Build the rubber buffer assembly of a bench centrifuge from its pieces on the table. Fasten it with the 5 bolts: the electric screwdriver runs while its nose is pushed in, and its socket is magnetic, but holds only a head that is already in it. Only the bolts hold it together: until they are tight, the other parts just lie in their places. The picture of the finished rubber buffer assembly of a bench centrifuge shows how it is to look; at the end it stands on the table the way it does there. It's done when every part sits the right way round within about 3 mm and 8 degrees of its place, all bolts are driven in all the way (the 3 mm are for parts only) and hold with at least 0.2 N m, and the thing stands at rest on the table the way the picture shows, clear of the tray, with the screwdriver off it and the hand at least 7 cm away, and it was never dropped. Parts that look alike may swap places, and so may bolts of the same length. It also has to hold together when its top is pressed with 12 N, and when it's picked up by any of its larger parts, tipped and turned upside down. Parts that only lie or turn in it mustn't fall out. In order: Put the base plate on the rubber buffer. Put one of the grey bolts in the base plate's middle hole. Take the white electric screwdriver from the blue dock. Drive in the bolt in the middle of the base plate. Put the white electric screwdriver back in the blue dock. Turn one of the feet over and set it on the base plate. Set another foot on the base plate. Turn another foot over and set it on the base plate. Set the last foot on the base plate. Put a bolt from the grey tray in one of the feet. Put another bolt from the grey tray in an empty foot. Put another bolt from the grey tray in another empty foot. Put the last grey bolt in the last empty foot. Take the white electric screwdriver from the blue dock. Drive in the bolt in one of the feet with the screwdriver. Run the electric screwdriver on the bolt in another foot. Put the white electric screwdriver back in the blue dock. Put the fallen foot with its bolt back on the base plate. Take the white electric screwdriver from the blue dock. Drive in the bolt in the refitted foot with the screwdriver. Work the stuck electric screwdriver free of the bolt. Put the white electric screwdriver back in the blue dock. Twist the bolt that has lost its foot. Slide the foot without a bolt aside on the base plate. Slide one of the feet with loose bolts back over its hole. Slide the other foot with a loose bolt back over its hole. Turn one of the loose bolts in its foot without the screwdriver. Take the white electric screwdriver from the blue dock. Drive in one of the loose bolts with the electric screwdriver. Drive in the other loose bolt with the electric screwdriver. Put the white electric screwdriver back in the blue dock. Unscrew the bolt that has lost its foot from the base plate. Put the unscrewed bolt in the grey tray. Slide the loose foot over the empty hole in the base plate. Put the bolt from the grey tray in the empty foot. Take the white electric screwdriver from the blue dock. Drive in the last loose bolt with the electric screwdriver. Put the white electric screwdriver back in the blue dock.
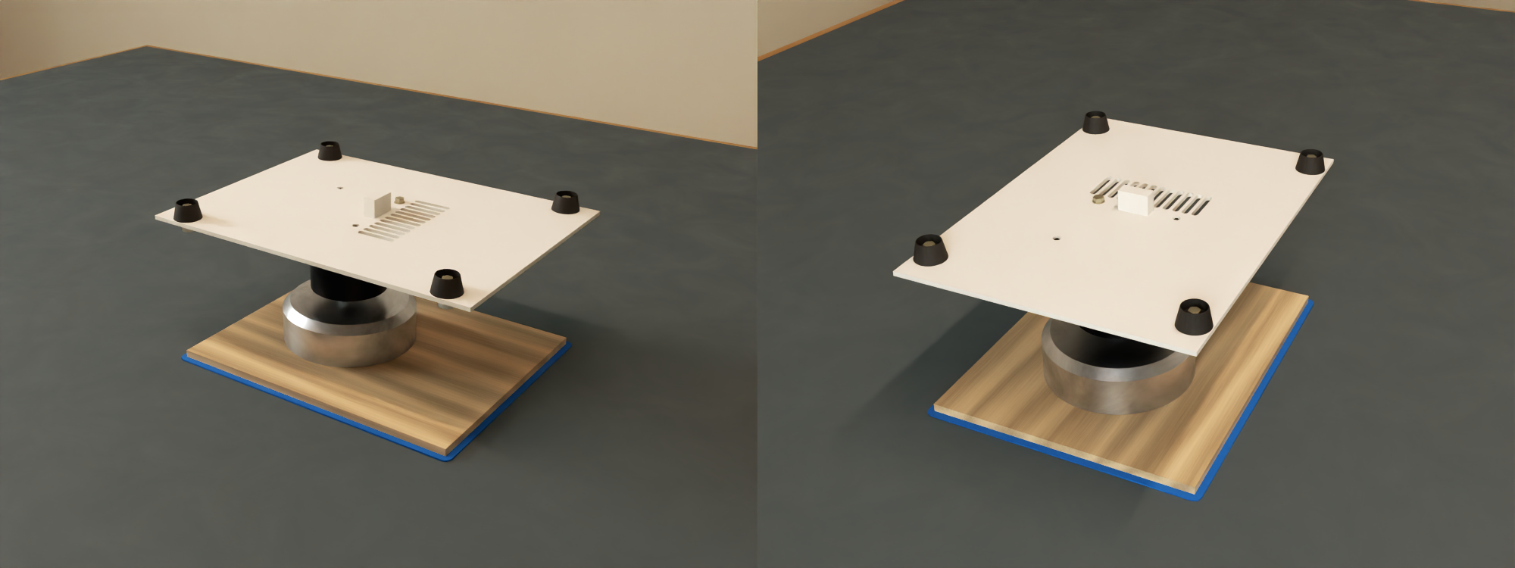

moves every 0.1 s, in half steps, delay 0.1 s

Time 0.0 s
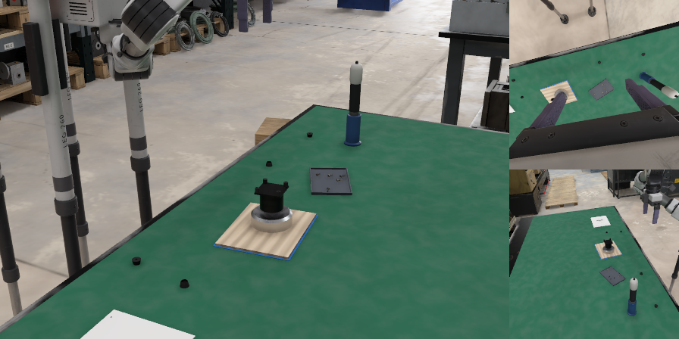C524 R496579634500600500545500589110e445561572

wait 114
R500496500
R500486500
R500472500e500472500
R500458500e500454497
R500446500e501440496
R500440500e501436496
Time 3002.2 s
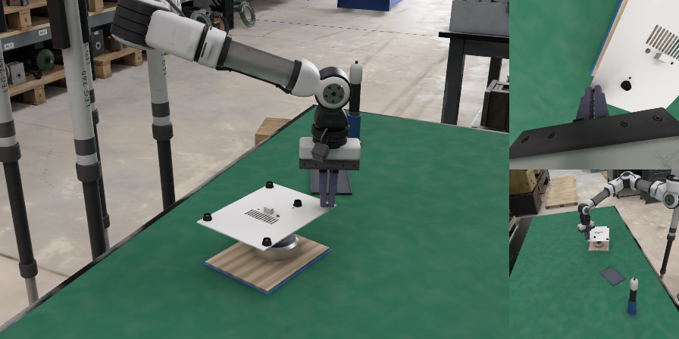C524 R531645530501600500400501506004e446557540

hold
R502502501500498500500
hold
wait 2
R502500501
R502500501500498500500
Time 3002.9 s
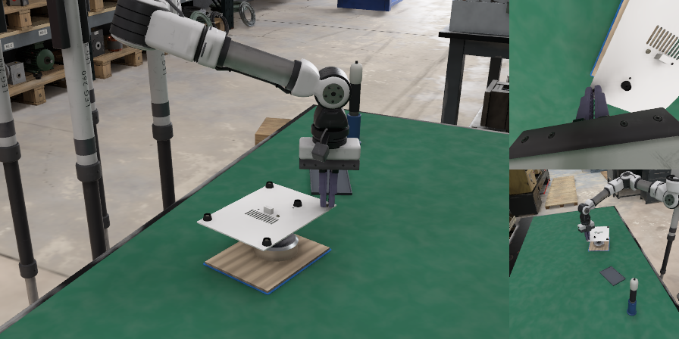C524 R531645530501600500400501506004e446557540

hold
hold
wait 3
R502500501500498500500
hold
hold
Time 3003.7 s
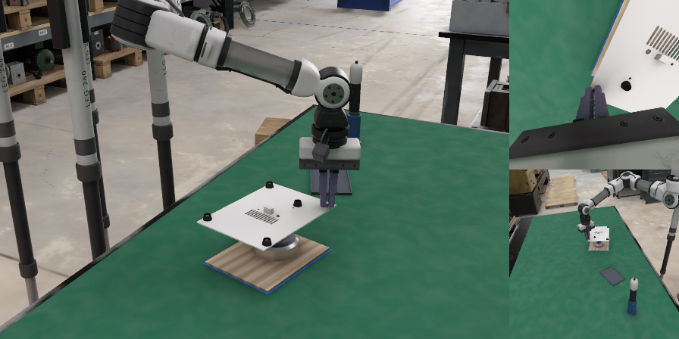C524 R531645530500600500400500505004e446557540

hold
R503500500500498497500
hold
R503500500500496500500
R501500498
hold
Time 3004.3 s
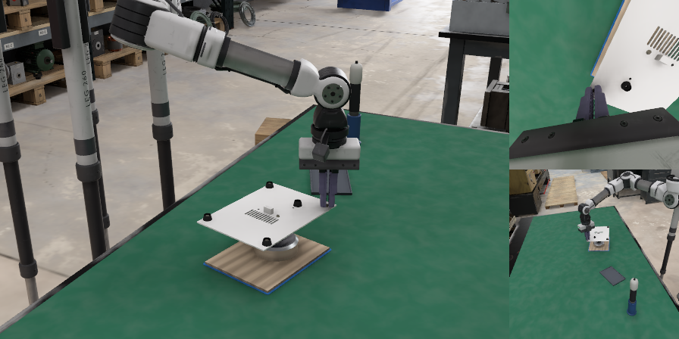C524 R531645530500600500400500504004e446557540

hold
hold
hold
hold
R501502498
hold
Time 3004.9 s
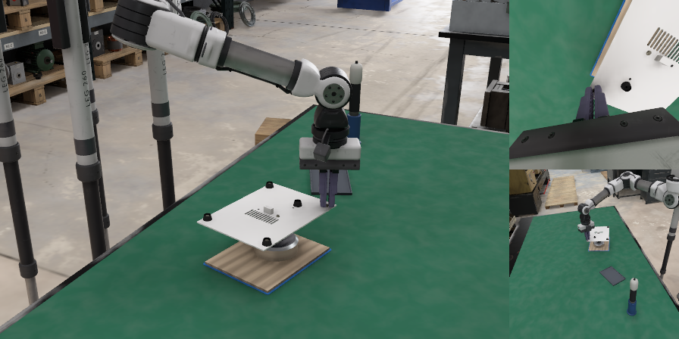C524 R531645530500600500400500503004e446557540

R501502498500498497500
hold
R500502500
R502502501500498500500
hold
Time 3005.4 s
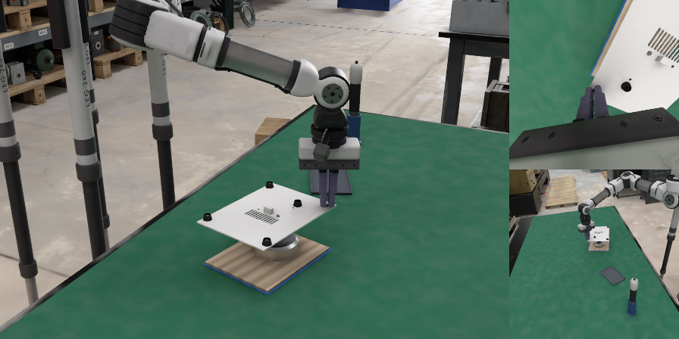C524 R531645530501600500400501502004e446558540

hold
hold
hold
R500502500500498500500
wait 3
R501500498500498500500
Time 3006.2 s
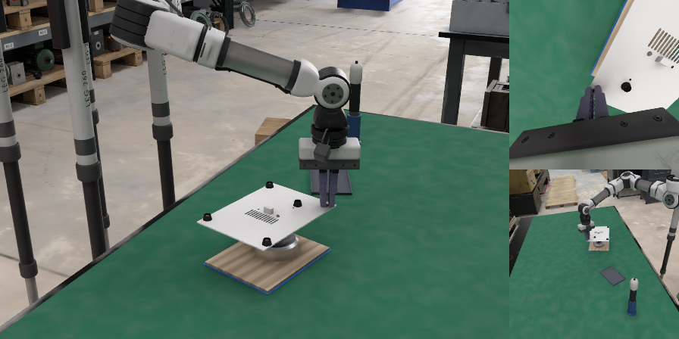C524 R531645530501600500400501502004e446558540

hold
R503502500
hold
R502502501500498500500
hold
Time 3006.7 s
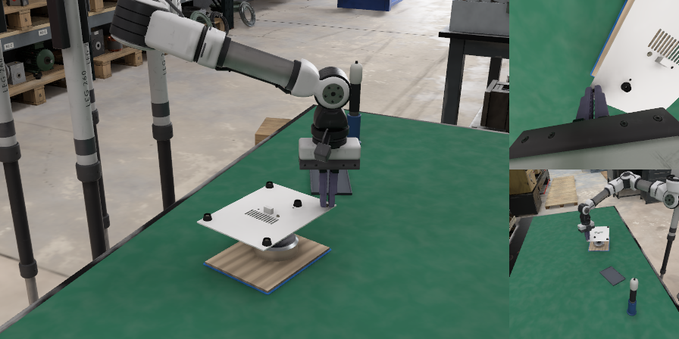C524 R531645530501600500400501501004e446558540

hold
hold
hold
R502502501500498500500
hold
hold
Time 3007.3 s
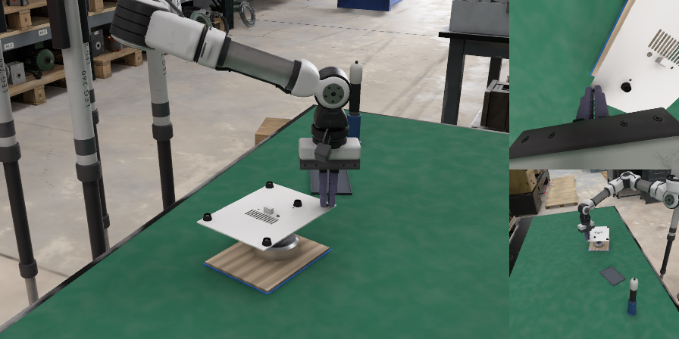C524 R531645530500600500400500500004e446558540

hold
hold
R502502501500498500500
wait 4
R502502501498498499500
hold
hold
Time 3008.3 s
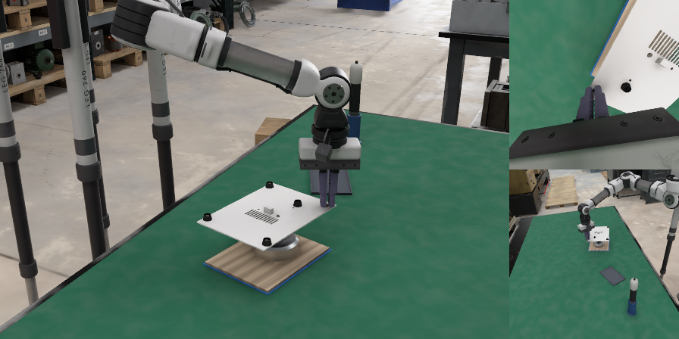C524 R531645530501600500400501499004e446558540

R502502501500498500500
hold
hold
hold
hold
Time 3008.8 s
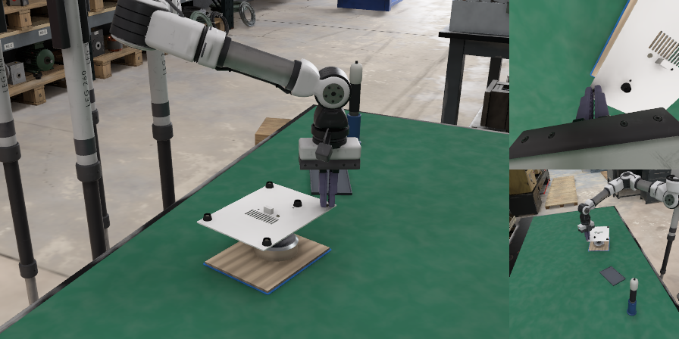C524 R531645530500600500400500498004e446558540

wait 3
R503502500
hold
hold
R503502500501498498500
hold
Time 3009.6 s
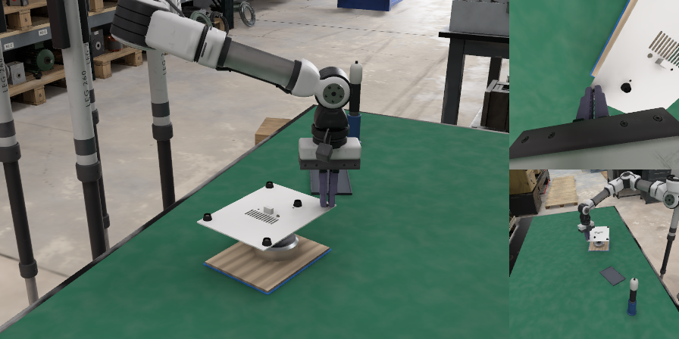C524 R531645530500600500400500498004e446558540

hold
hold
R503502500500498500500
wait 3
R501502498
hold
R503502500500498497500
hold
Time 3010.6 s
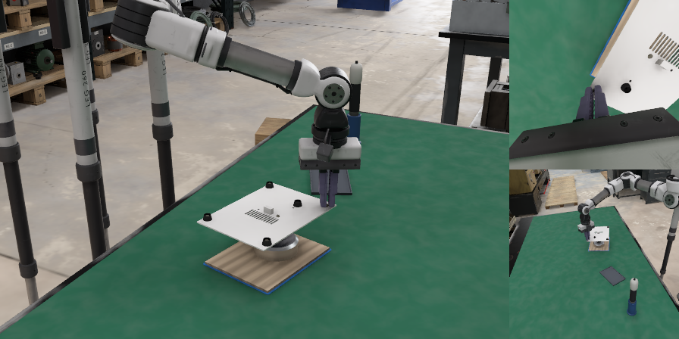C524 R531645530500600500400500497004e446558540

hold
R501502498500498500500
hold
hold
hold
R503502500500498500500
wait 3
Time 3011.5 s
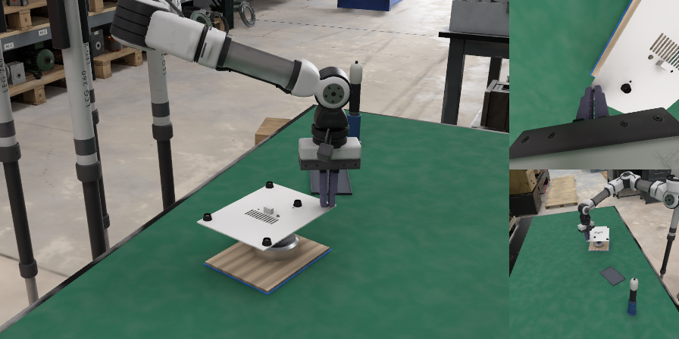C524 R531645530500600500400500496004e446558540

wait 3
R503500500
R503500500501498498500
hold
hold
R502500501500498500500
hold
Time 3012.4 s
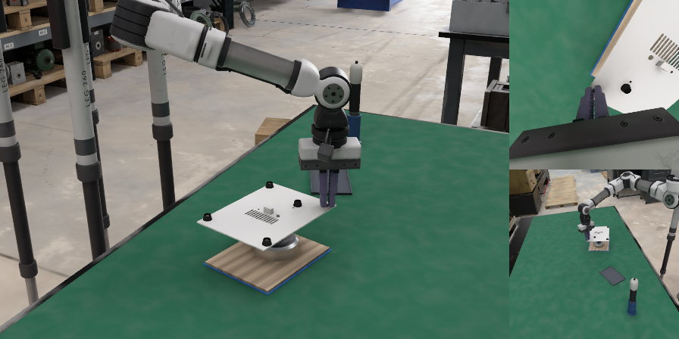C524 R531645530500600500400500495004e446558540

hold
hold
hold
R502500501501498498500
hold
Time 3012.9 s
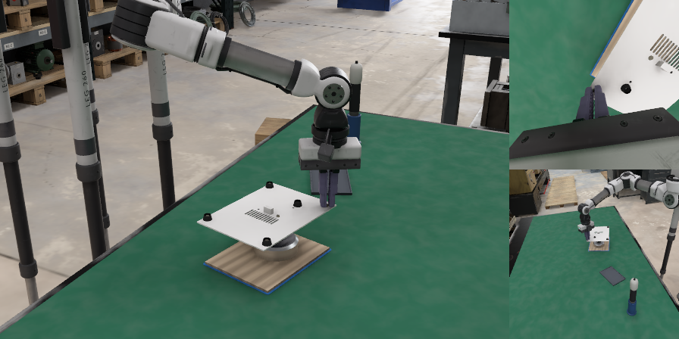C524 R531645530500600500400500494004e446558540

R502500501500498500500
R502500501500498500500
hold
hold
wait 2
R502500501500498500500
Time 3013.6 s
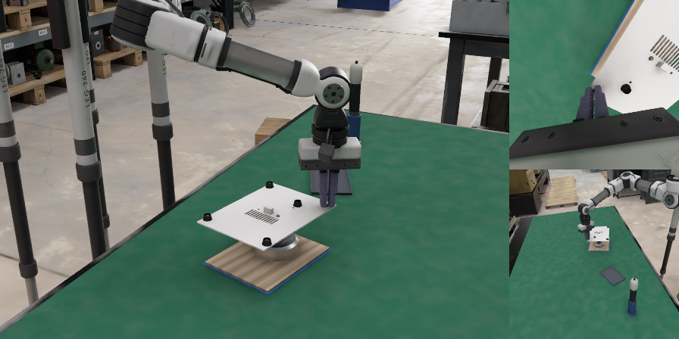C524 R531645530500600500400500494004e446558540

hold
hold
R502500501500498497500
hold
R500500500500498500500
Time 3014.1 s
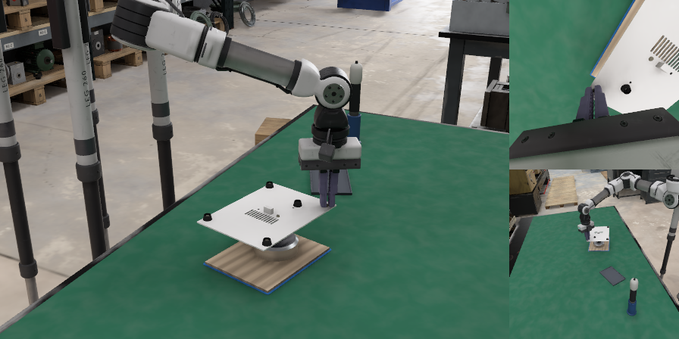C524 R531645530501600500400501493004e445558540

R500500500500498500500
hold
hold
R502500501500498500500
R503500500
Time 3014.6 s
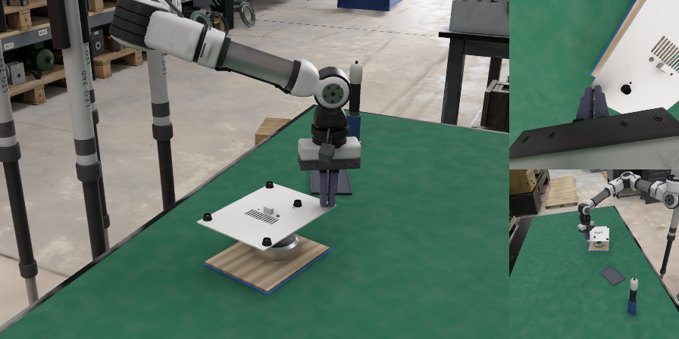C524 R531645530501600500400501492004e446558540

hold
R503502500
hold
hold
R503500500500498500500
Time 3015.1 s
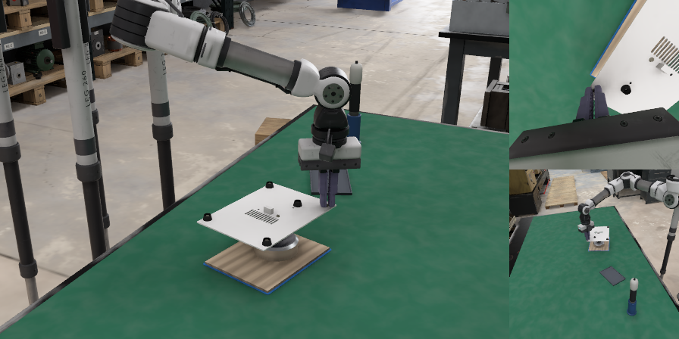C524 R531645530501600500400501492004e446558540

hold
hold
hold
R501502498
hold
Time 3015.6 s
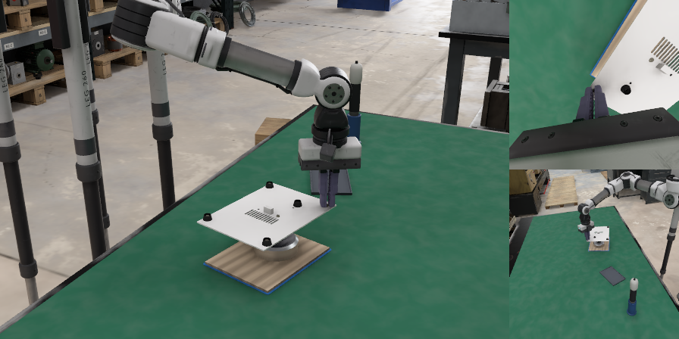C524 R531645530500600500400500491004e446558540

R503502500501498498500
hold
hold
R502502501500498500500
hold
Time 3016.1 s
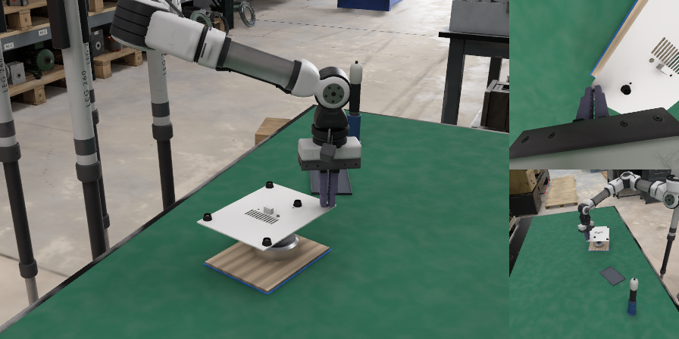C524 R531645530500600500400500490004e446558540

hold
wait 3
R502504501501498498500
hold
R503504500
R503504500500498500500
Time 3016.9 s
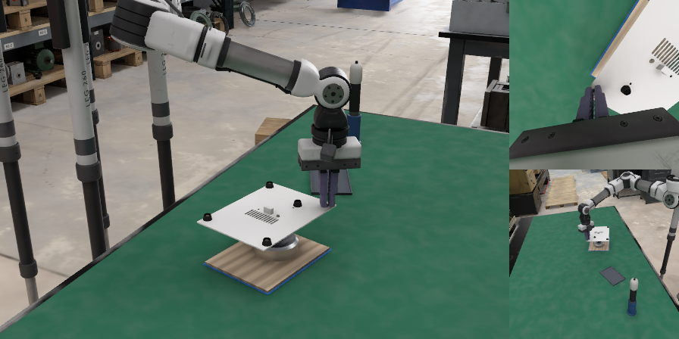C524 R531645530501600500401501489004e446558540

hold
R502504501
hold
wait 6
R502502501
hold
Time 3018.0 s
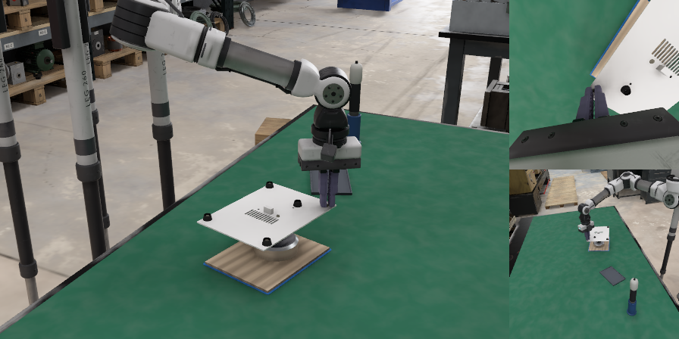C524 R531645530500600500401501489004e446558540

R502502501500498500500
hold
hold
hold
R500502500
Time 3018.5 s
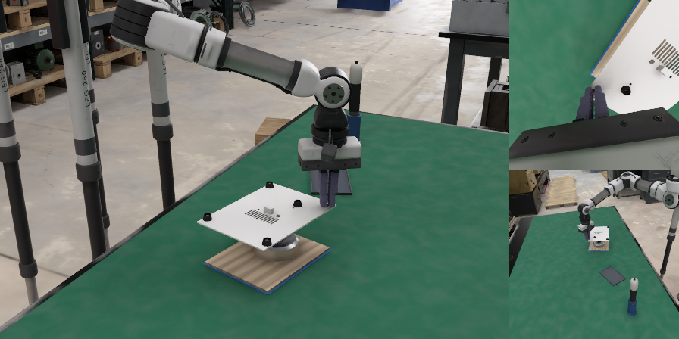C524 R531645530500600500401500488004e446558540

R500502500500498500500
hold
R503500500
hold
R502500501
R502500501500498497500
R502502501
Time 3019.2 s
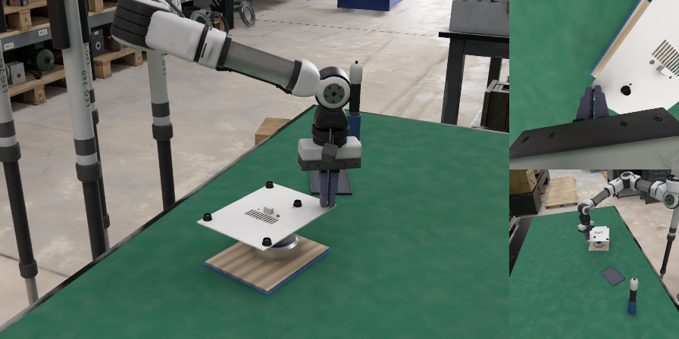C524 R531645530500600500401500487004e446558540

hold
R502502501500498500500
hold
R501502498
hold
